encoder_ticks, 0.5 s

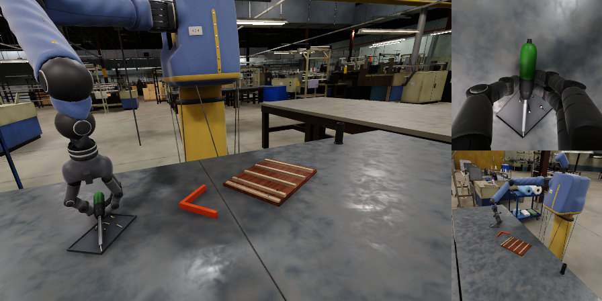R joints 83 47 -117 80 -72 4 23, 713 -497 44, -24 -8 -97, -19 98 -4, 23, tips 0 -23 176, 15 22 178, -15 22 177. Torso joints 847. Base. Camera 1343 -292 374, -91 27 -31, 30 95 -6
2989,2587,722,2958,1232,2089,2306,23,0,-23,176,15,22,178,-15,22,177,847,0,0,2048

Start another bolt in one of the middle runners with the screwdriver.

3002,2579,700,2953,1237,2090,2276,8,0,0,167,15,0,169,-15,2,170,845,0,0,2048
